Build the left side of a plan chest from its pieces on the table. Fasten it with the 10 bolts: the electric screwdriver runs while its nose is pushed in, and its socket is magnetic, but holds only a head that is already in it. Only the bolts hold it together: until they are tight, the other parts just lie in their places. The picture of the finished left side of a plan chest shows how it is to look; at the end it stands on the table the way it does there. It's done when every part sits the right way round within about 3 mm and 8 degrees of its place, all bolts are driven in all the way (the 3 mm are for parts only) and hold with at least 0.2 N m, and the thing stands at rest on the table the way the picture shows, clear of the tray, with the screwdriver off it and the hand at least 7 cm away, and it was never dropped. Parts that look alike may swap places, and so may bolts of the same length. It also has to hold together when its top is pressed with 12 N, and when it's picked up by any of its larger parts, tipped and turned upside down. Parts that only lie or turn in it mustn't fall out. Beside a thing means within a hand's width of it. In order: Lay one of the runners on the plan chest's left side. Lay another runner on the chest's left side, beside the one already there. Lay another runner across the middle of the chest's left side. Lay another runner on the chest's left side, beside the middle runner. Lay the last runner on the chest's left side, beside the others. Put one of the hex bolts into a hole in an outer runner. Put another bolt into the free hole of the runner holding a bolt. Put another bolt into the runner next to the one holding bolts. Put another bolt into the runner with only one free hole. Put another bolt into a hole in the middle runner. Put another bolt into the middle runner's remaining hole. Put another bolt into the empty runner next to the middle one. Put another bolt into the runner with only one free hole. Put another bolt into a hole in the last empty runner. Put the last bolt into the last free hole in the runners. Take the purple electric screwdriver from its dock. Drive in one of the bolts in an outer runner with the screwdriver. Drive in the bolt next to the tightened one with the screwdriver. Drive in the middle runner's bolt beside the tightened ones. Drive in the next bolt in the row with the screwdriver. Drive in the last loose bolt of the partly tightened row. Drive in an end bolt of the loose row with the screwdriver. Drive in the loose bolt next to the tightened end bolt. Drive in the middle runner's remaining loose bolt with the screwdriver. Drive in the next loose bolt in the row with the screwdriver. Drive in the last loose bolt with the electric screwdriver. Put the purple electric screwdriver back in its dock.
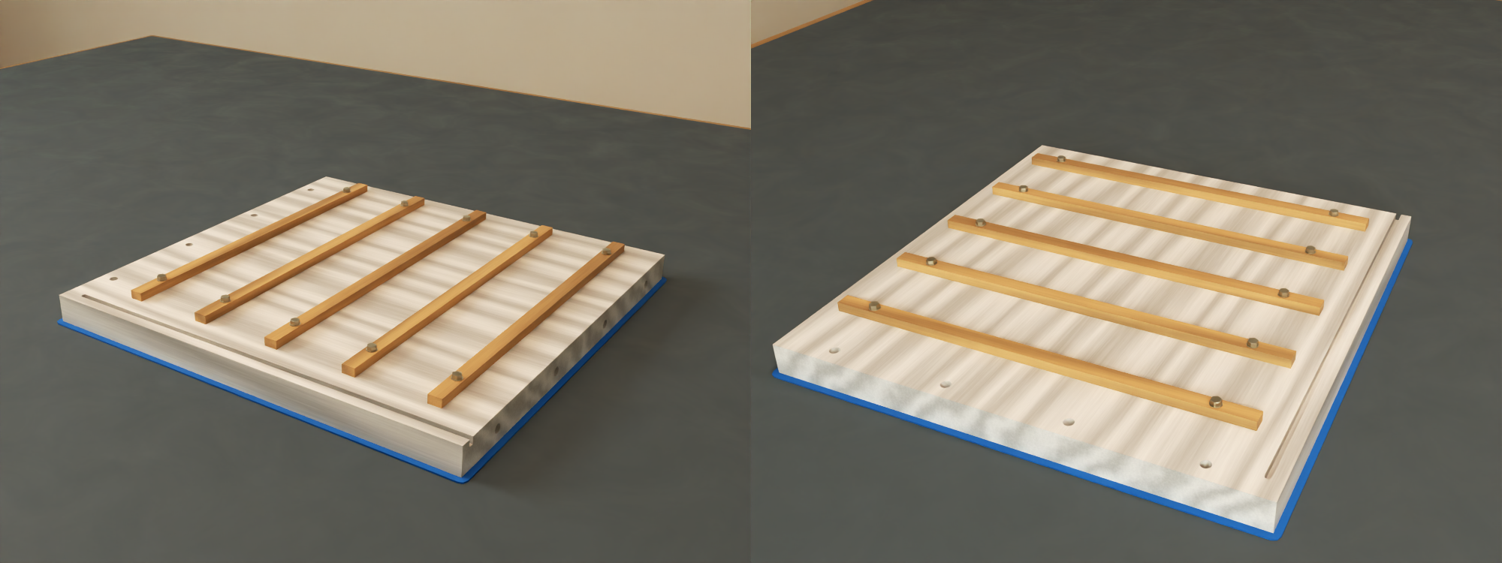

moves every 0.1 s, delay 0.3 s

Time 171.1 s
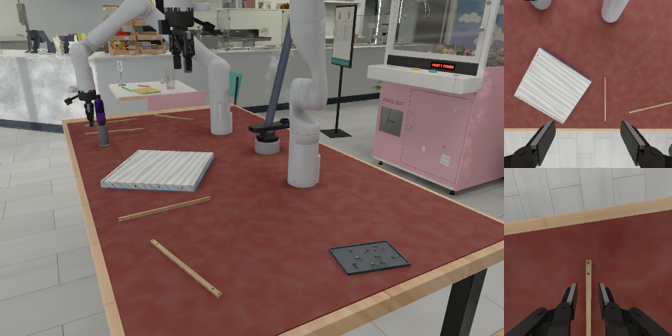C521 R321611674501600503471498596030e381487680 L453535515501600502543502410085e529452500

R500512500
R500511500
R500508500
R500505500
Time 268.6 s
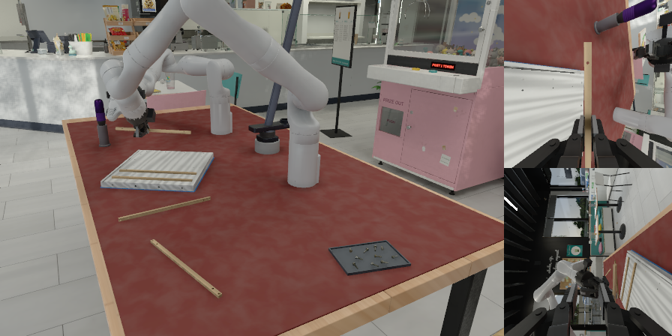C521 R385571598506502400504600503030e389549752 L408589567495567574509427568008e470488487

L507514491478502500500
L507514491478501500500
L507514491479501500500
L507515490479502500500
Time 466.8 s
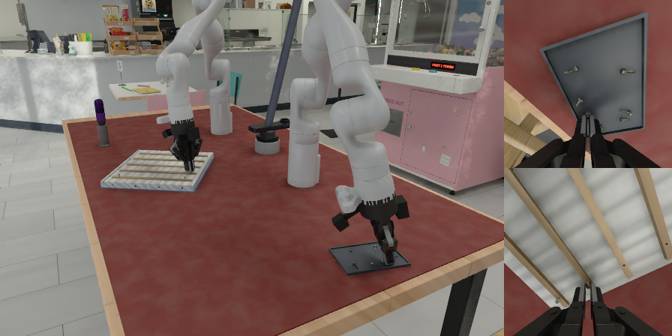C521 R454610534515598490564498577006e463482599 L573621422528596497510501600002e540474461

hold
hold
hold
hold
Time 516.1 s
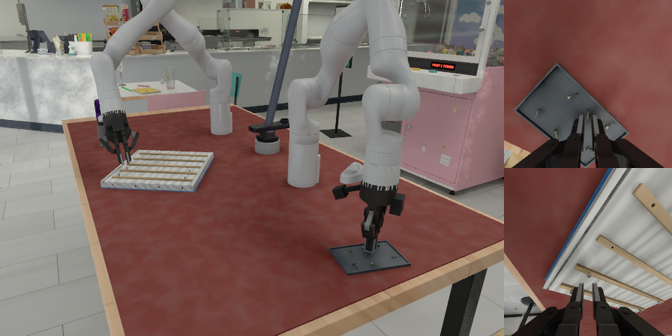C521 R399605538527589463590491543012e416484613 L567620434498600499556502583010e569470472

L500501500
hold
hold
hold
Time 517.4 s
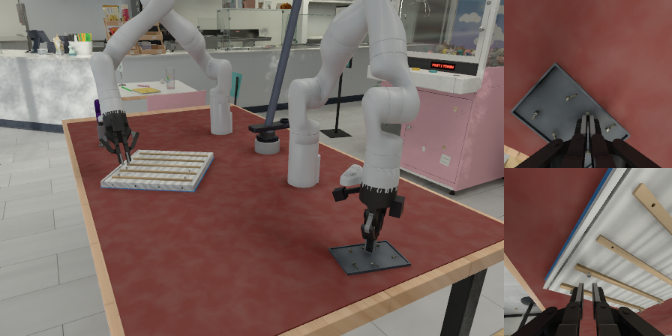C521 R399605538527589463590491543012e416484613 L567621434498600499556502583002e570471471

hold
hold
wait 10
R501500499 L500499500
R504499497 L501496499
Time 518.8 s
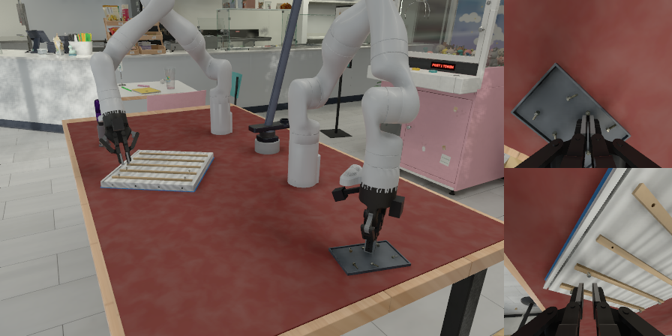C521 R399605538527589463590491543012e416484613 L567621434498600499556502583002e571471472

R510497492 L497491501
R518493485 L488485504
R525489478500500501500 L475483511502501501500
R531486472 L464484516506503503500
R535485469500500501500 L459488521510505505500
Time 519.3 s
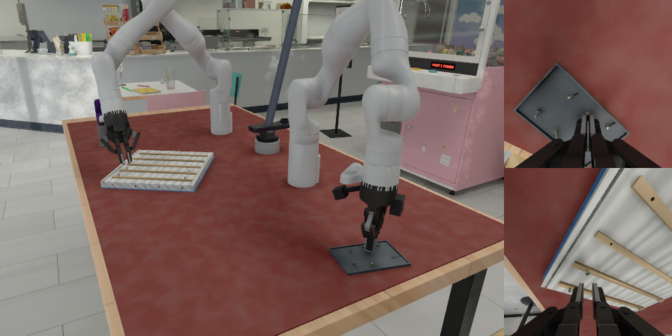C521 R401605537527589463590491543012e418483613 L566620434497600499556502583002e571470473

R537485469500500501500 L457491521512507507500
R538485469500500502500 L458493521514507509500
R538484468 L457494520514507510500
R539483468 L456494520514507510500
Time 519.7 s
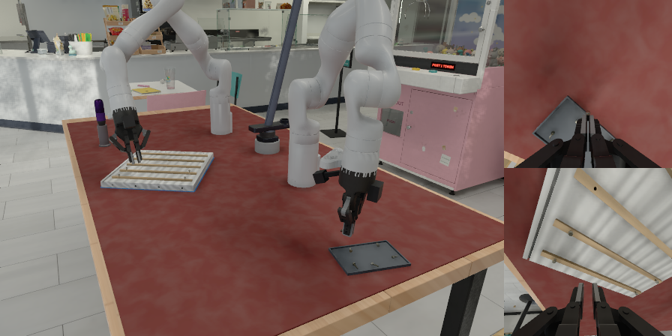C521 R415599524526589463590492543012e430482607 L550612441493599509560497580002e566466476

R539485468500500501500 L455494521514508510500
R541487468 L455495521514507510500
R541489468499500502500 L454495521513507511500
R539489468499500502500 L454494521513507512500
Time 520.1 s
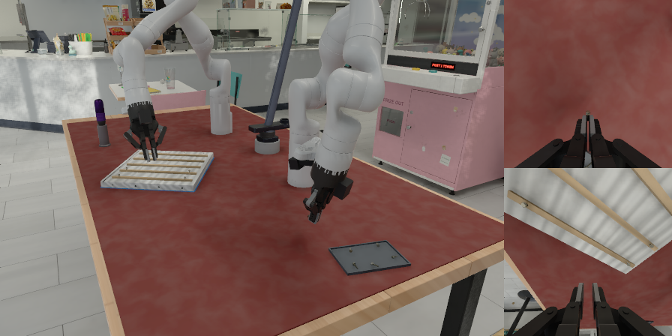C521 R431592510525590463590493543012e443482602 L532609451482594529569491572002e566471469

R541490468 L453493521513506512500
R537493469 L453494521513506512500
R531499472499500501500 L454495520512506512500
R521505480 L455495520512505512500
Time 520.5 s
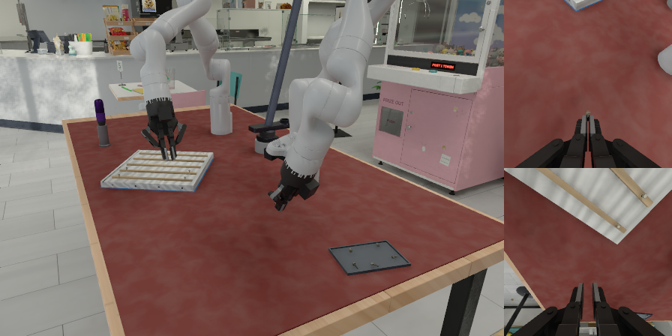C521 R447587498523590463590495543012e452485598 L515606459474585546577490563002e566478462

R511506488 L455493519512505513500
R501504495 L455492519512505513500
R499503499 L455491520512504513500
L455492522511503513500
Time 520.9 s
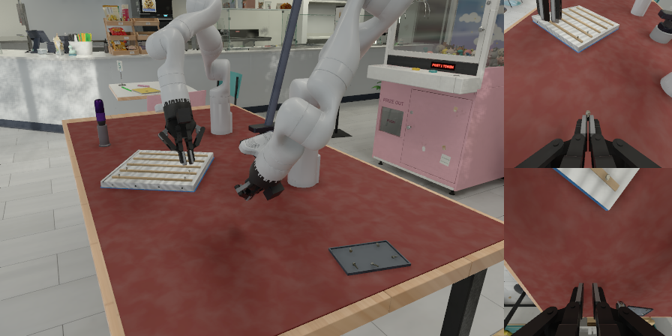C521 R461587486522590462590496543012e460493591 L493602469464568564584493554002e563492448

L455494522510503512500
L458497521508502510500
L465499519505501506500
L475501515
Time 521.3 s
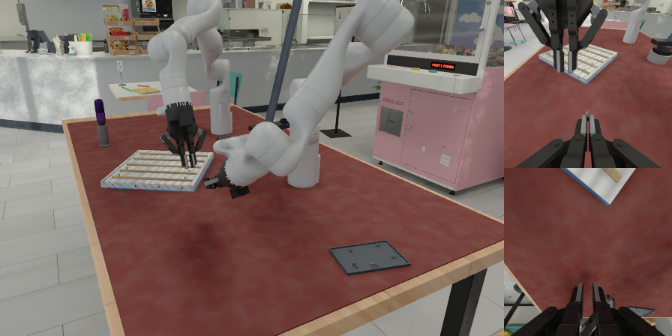C521 R461588486522590462590496543012e460493591 L474598478458548577588501548002e557507438

L485501511
L494501506
hold
hold
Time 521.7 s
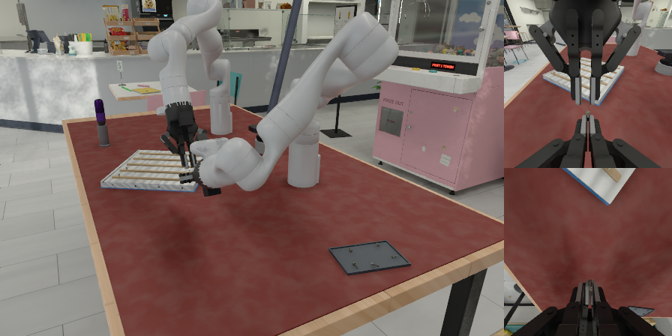C521 R461588486522590462590496543012e460493591 L460598485456540580589504546002e551513435

hold
L500500500
hold
hold
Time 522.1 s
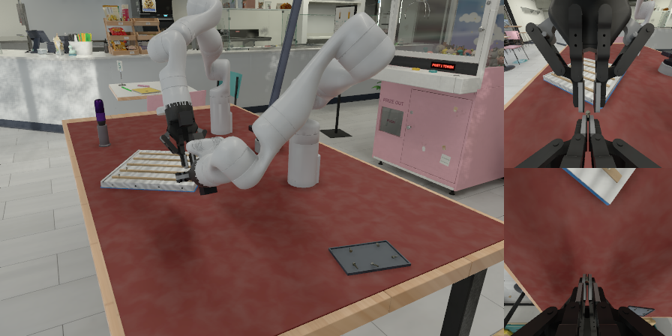C521 R461588486522590462590496543012e460493591 L460598486456541580589504546002e551513435

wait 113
R500501499
R500501498
R500503497
R500503497
R501504498
R501504499
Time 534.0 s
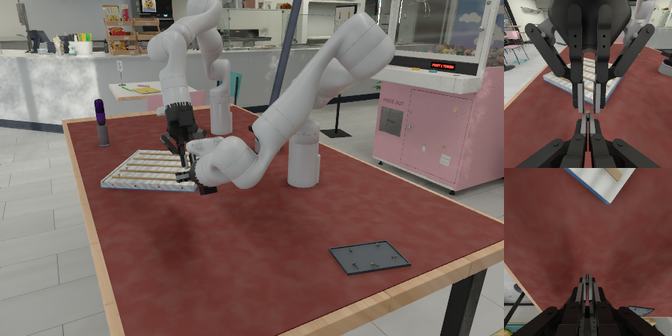C521 R461588485522590462590496543012e460494590 L460598486456541580589504546002e551512435

R501504499
R501503499
R501502499
R501501499500500500488
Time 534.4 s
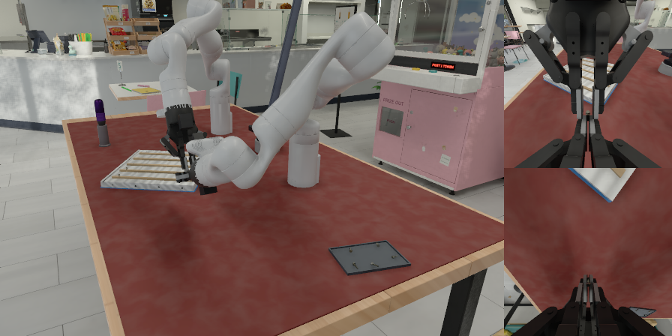C521 R461589484522590462590496543012e460495589 L460598486456541580589504546002e551512435

hold
hold
hold
R500501500
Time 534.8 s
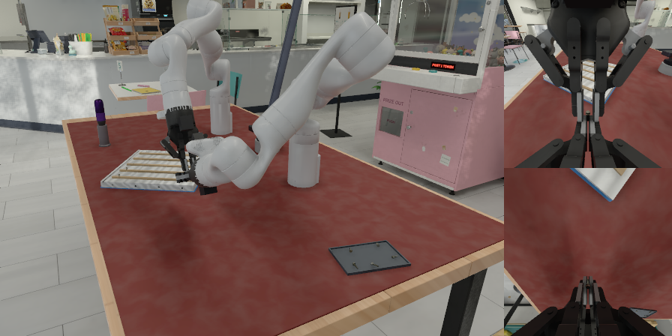C521 R461590484522590462590496543012e460496589 L460598486456541580589504546002e551512435

hold
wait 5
Re495500500
hold
hold
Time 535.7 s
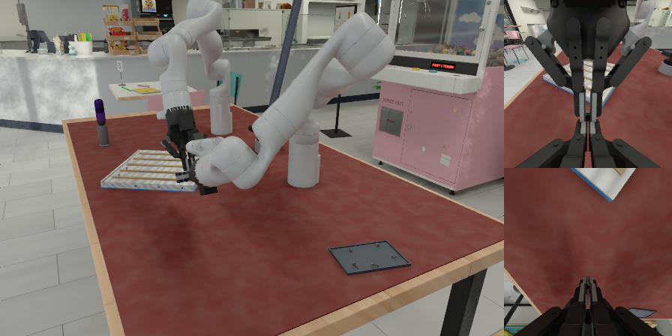C521 R461590484522590462590496543006e460496589 L460598486456541580589504546002e551512435

hold
hold
hold
hold
hold
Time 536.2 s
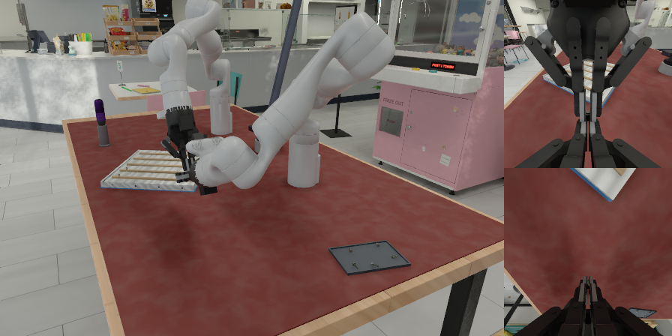C521 R461590484522590462590496543006e459495589 L460598486456541580589504546002e551512435

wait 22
L500499500500500500514
L500499500500500500505
hold
hold
hold
L500500500
hold
R499500502 L501500497
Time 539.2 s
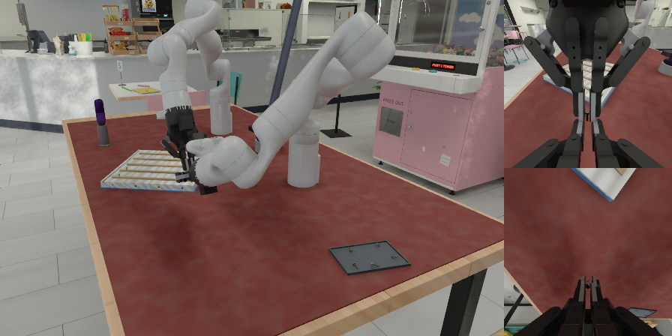C521 R461590484522590462590496543006e459495589 L460598486456541580589505546011e551512435

R498499505 L504500494
R496499513 L512500488500500500503
R495498521500500500500 L522500484500500499500
R494501532503500501500 L532501480500498494500
R493505540505500503500 L538502478499496488496
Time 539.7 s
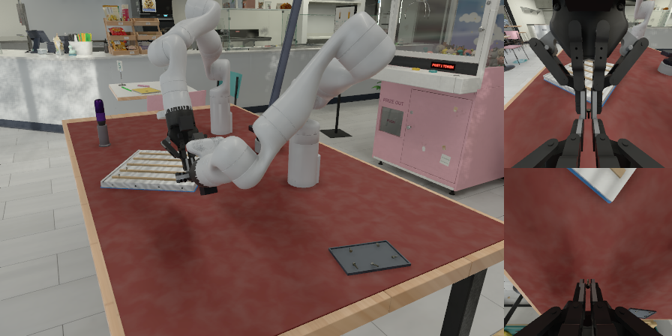C521 R461590485522590462590496544006e459495590 L460598485456541580589505546011e551512435

R493508544506500503500 L541504478498494482500
R495510545507500504500 L540505480498493479500
R497510547507500504500 L540505480497492477500
R501510549507500504500 L541506481496491477500
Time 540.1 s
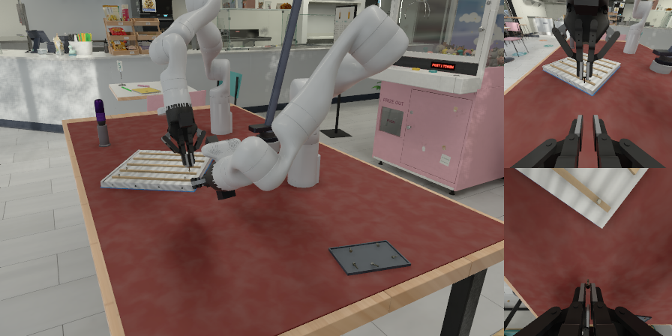C521 R458592500520592466590496543006e459483598 L475599476458547578586495550014e558505439

R498510550508500504500 L541505482496491478500
R496511550508500503500 L542506483496490478500
R495512548507500503500 L542504483495489478500
R496515545506500503500 L543503483494489478500
